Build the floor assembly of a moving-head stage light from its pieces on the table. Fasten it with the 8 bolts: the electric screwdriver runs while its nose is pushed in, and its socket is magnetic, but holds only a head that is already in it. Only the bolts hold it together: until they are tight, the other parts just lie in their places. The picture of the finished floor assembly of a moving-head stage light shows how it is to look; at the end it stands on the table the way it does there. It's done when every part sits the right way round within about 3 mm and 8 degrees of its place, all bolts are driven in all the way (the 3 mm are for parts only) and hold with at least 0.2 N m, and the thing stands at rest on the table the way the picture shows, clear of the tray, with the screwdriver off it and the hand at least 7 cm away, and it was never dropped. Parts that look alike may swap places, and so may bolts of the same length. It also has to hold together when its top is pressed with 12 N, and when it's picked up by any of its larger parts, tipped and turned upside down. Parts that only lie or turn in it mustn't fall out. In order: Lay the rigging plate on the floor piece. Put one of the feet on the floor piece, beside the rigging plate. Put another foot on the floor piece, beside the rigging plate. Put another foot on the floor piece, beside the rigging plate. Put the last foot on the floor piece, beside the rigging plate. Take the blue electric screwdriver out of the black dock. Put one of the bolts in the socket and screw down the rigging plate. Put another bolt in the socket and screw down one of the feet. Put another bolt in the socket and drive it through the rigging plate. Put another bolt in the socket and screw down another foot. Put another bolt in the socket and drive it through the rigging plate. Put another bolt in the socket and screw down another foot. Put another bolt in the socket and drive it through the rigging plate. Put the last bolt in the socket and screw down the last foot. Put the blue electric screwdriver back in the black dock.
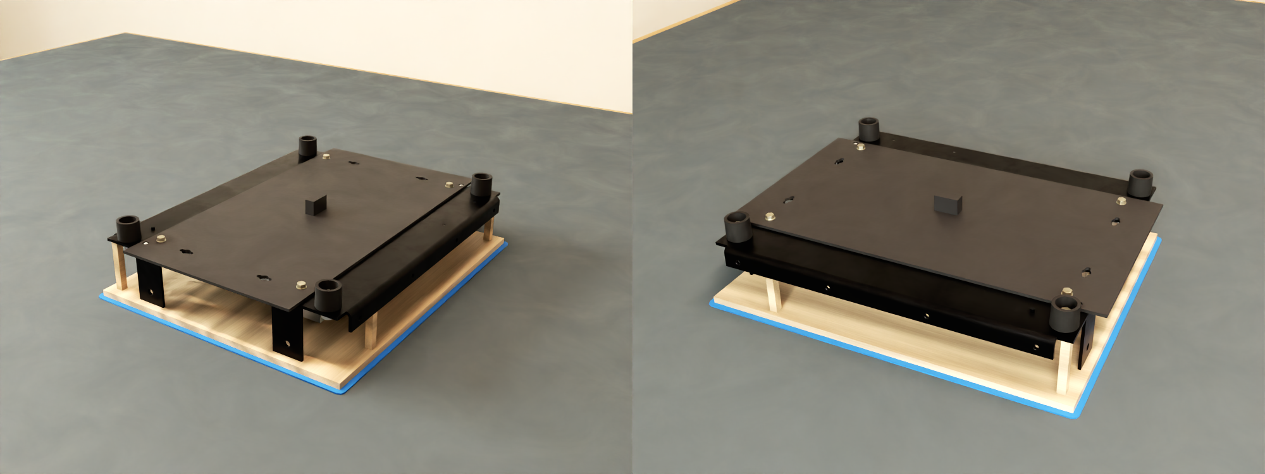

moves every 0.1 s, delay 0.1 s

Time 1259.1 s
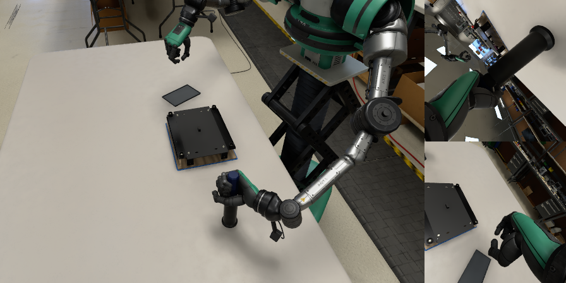C542 R468642523500600501434500425002t518534606i518560608m506543574r490540566l478540560e520619615 L499663386400507495504487401000t535440606i520464574m505463570r491467565l477468562e605620413

Lt486558521i504446554m499454555r497462555l498483539
Lt485554510i504436532m499434544r494438554l494447544
Lt488537499i499459507m499447518r497434528l494434528
L500500500t492522495i498481497m500478502r500458504l495448505
Li498490497m500489499r502482498l500476494
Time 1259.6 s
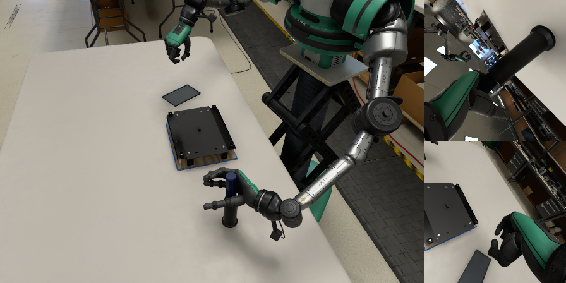C542 R468642524500600501434500425002t518534606i518560608m506543574r490540566l478540560e520619615 L499663386400507495504487401087t519504626i522403627m504400626r486405624l472413609e605620413

Lr501493499l501492496
Ll501495498
hold
L504500500l500499500
L510499501l500499499
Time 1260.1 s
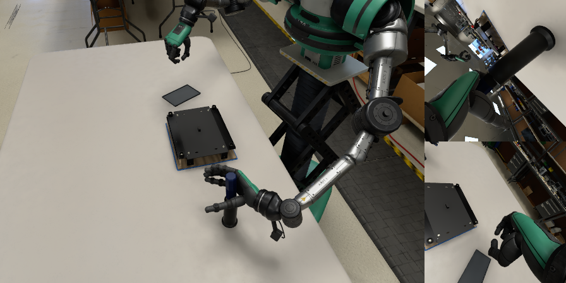C542 R468642524500600501434500425002t518534606i518560608m506543574r490540566l478540560e520619615 L500663386400508495504487401096t515512623i521394624m504394625r488393622l472397603e606620413

L519497501
L529495501
L539492501
L546489502
L544484502
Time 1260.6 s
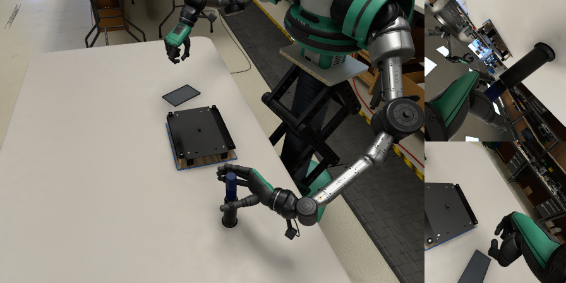C542 R468642523500600501434500425002t518534606i518560608m506543574r490540566l478540560e520619615 L516660386400508494505487401096t515512623i521394624m504394625r488393622l473399604e625617410

L537481502
L526483501
L516489500
L508494500
hold
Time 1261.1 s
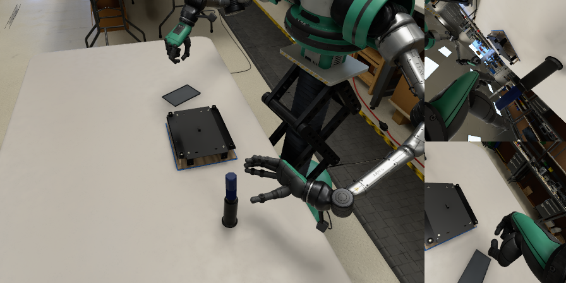C542 R468642524500600501434500425002t518534606i518560608m506543574r490540566l478540560e520619615 L528653387400508494505487401096t515512623i521394624m504394625r488393622l473399604e638608409

hold
hold
hold
hold
hold
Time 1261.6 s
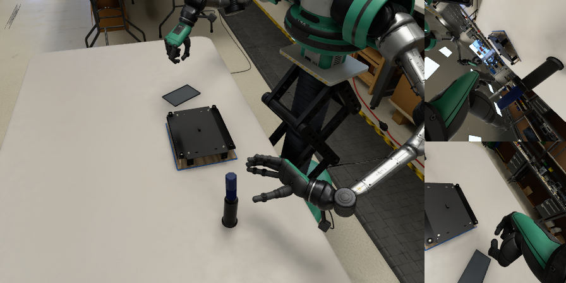C542 R468642524500600501434500425002t518534606i518560608m506543574r490540566l478540560e520619615 L528653387400507495504487401096t515512623i521394624m504394625r488393622l473399604e638608409

hold
hold
hold
hold
hold
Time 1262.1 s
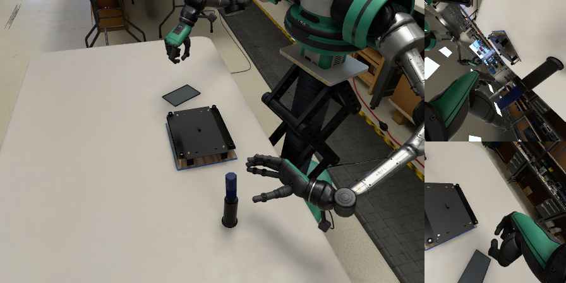C542 R468642524500600501434500425002t518534606i518560608m506543574r490540566l478540560e520619615 L528653387400507495504487401096t515512623i521394624m504394625r488393622l473399604e638608409

done
